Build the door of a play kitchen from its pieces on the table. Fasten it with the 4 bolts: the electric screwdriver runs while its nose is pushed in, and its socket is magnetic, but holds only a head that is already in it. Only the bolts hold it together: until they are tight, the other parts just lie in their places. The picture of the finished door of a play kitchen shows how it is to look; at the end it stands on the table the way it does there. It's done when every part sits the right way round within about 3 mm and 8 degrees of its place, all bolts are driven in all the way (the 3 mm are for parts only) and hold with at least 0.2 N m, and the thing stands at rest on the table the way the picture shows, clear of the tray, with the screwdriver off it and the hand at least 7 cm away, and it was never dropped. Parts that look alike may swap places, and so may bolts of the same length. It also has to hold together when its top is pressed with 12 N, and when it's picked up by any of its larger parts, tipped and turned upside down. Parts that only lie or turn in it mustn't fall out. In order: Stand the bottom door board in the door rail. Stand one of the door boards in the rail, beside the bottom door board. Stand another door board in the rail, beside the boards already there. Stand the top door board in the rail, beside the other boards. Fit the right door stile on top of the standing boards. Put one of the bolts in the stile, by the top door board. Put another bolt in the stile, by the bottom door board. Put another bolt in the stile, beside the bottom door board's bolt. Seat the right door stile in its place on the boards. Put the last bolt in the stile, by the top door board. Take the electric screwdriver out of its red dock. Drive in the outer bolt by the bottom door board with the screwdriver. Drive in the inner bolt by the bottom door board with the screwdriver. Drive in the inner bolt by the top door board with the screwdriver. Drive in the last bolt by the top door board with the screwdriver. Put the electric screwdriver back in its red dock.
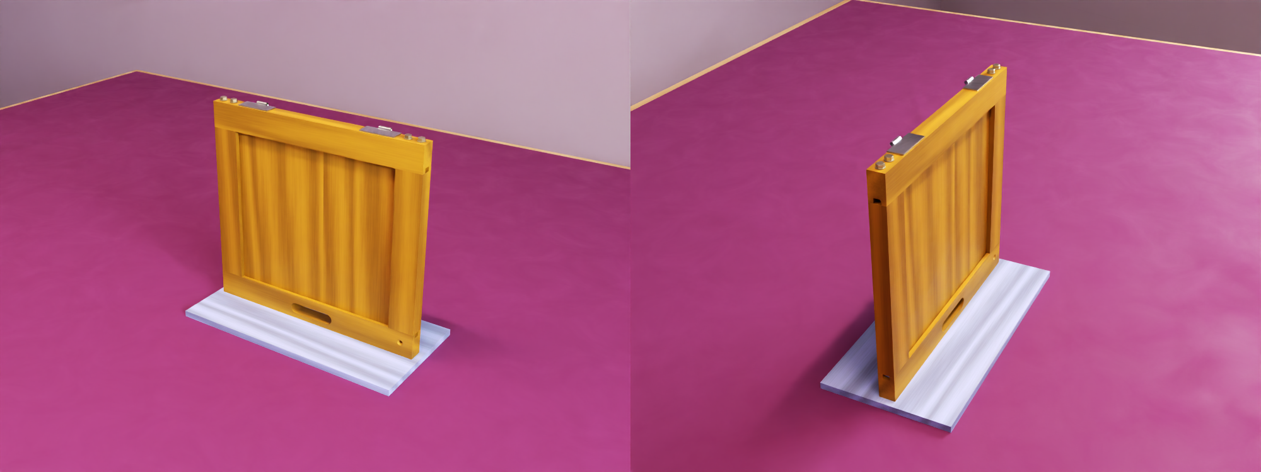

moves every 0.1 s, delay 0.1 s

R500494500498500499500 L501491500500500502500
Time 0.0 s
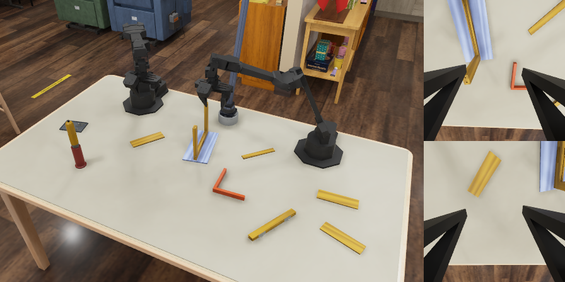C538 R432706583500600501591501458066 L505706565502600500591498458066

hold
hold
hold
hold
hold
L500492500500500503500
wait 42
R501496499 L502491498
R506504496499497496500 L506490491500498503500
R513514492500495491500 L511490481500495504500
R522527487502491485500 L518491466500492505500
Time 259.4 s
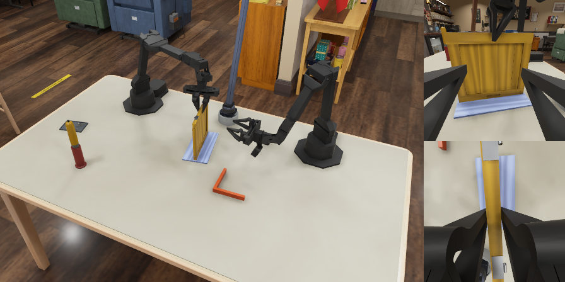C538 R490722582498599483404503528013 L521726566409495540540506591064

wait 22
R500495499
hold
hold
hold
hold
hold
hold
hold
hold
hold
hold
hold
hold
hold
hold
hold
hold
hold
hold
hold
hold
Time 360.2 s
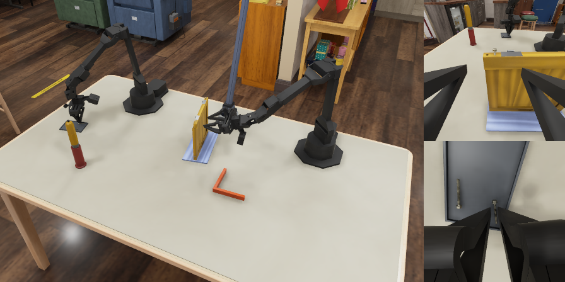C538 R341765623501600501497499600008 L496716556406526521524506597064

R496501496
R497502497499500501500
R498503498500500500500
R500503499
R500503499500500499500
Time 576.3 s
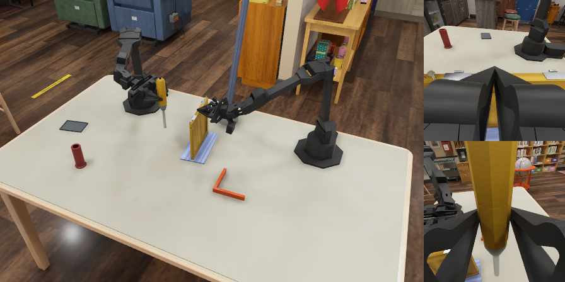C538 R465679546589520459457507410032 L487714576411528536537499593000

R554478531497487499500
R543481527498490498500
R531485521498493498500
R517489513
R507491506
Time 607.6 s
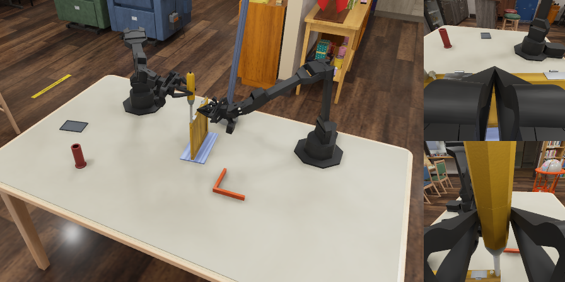C538 R485681557595520475474503404032 L487715576411529536537499593000

R496455507495501496500
R498459511
R501466515
R502474517495500497500
R503481516
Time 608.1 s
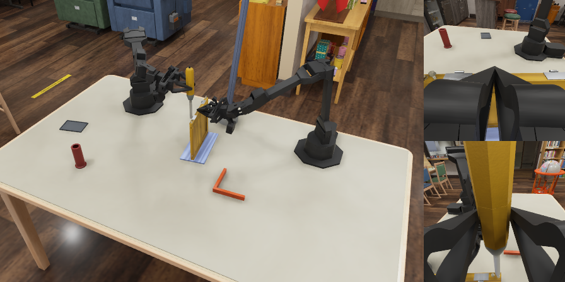C538 R485676558595519474473504404032 L487715576411529536537499593000

R502485513
hold
R499480508
R499479506
R499480506
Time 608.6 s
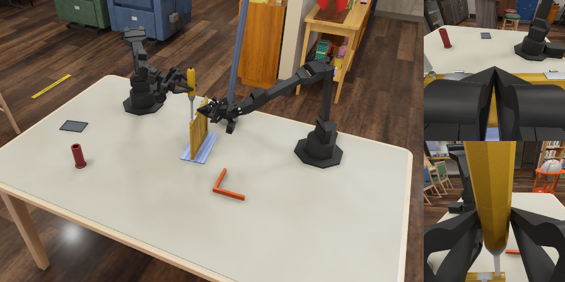C538 R486678559595520474473504404032 L487715576411529536537499593000

hold
R499481505
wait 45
R499484505497500498500
R499489505498499499500
R500492506
R500493506498498500500
hold
R500491504
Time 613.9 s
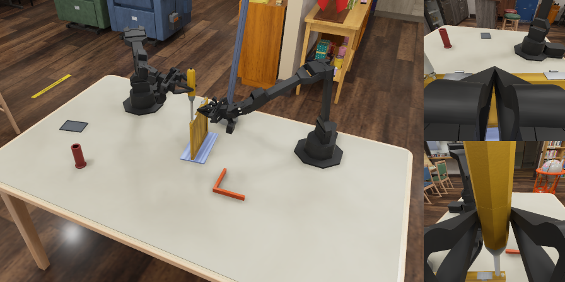C538 R486679560595520475474503403032 L487715576411529536537499593000

R501491502499499498500
hold
R501493501
R501494500
R500492500
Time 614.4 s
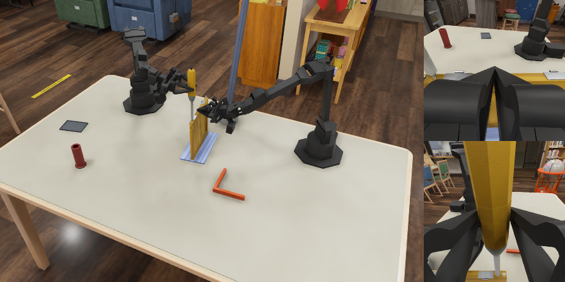C538 R486679560595520476475504403032 L487715576411529536537499593000

R499489502498500499500
R499487503
hold
R499486503
hold
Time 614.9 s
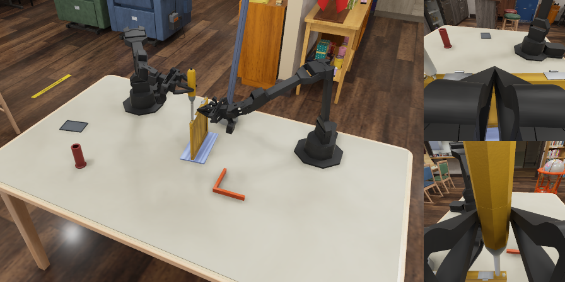C538 R486679560595520476475504403032 L487715576411529536537499593000

hold
hold
hold
hold
hold
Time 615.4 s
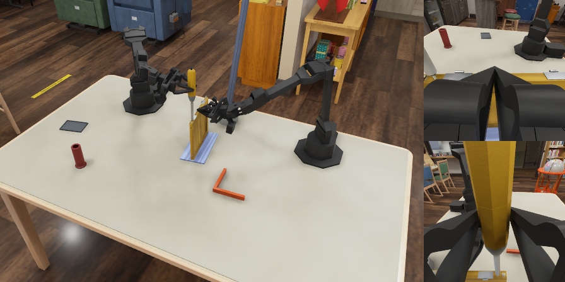C538 R486679560595520476475504403032 L487715576411529536537499593000

hold
hold
hold
hold
hold
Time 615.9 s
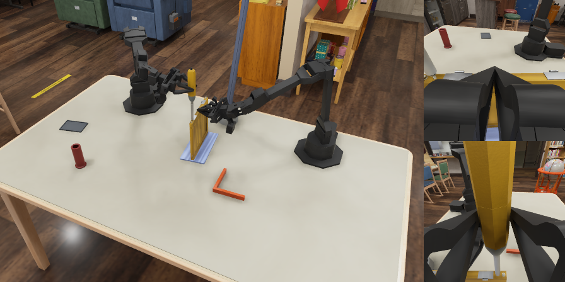C538 R486679560595520476475504403032 L487715576411529536537499593000

hold
hold
hold
hold
hold
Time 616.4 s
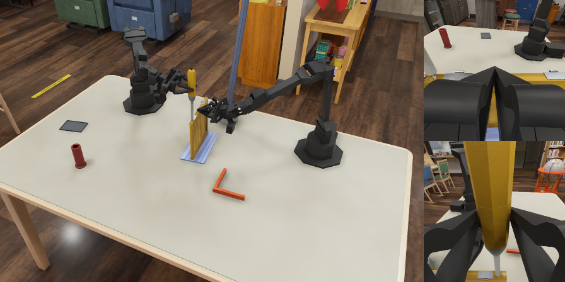C538 R486679560595520476475504403032 L487715576411529536537499593000

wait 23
R498486503
R498487504
R498488504
R498491504498500499500
R498493504
R498494503499501500500
R498497502
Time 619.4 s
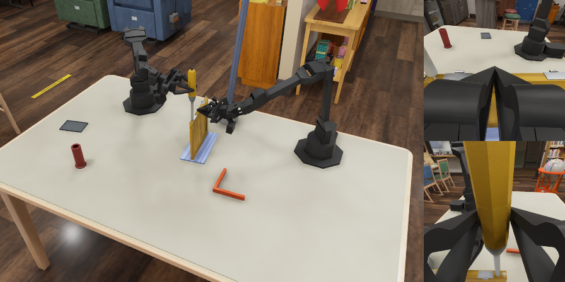C538 R486680560595521477476503403032 L487715576411529536537499593000

R498500502500501501500
R498501501500500502500
R498502501
R498503500500501502500
R498503500
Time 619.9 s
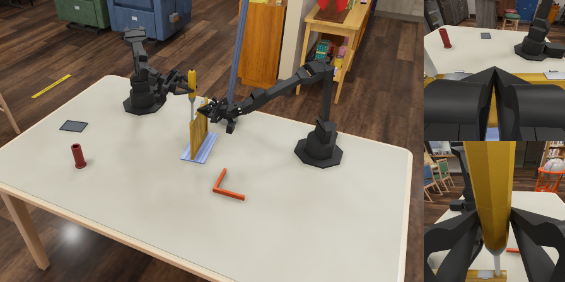C538 R486680560595521476475503403032 L487715576411529536537499593000

R497504500
R497504500500501501500
hold
R497503500
hold
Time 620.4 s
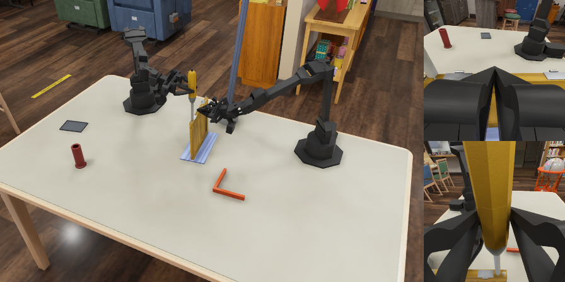C538 R486681560595521476475504403032 L487715576411529536537499593000

R498503500
hold
R498504501
hold
hold
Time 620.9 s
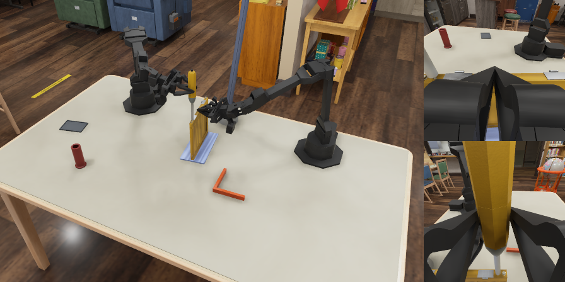C538 R486681560595521476475504403032 L487715576411529536537499593000

hold
hold
hold
hold
R498503501500501501500
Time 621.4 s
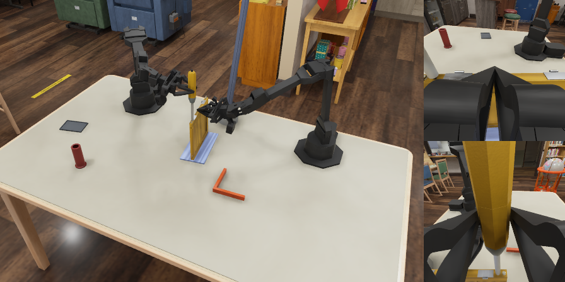C538 R486681560595521476474504403032 L487715576411529536537499593000

hold
hold
R498503501
hold
R498503500
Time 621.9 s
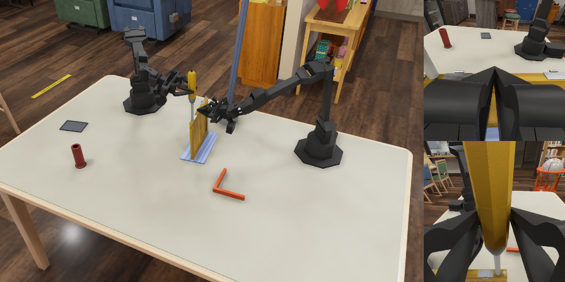C538 R486681560595521475474504404032 L487715576411529536537499593000

R497504500500501502500
R498504500
hold
R498504501
hold
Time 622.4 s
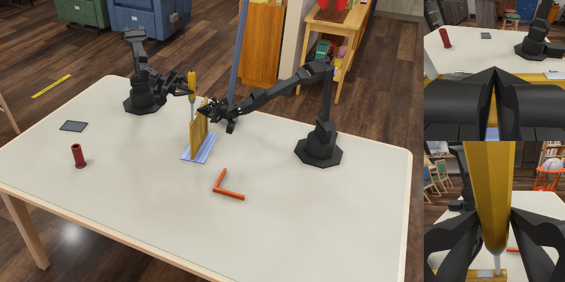C538 R486682560595521475473504404032 L487715576411529536537499593000

hold
R498504501
hold
hold
hold
